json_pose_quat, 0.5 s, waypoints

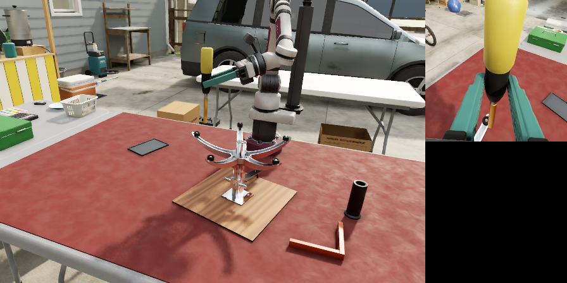R 392 -114 357, 44 -83 -34, -88 -47 0, 29. Camera 1217 218 557, -86 -32 -40, -36 93 3
{"arm": {"position": [0.392, -0.114, 0.357], "rotation": [0.296, 0.700, -0.422, 0.494], "gripper": 0.029}}

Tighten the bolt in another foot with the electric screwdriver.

{"arm": {"position": [0.313, -0.046, 0.366], "rotation": [0.386, 0.607, -0.547, 0.428], "gripper": 0.000}}
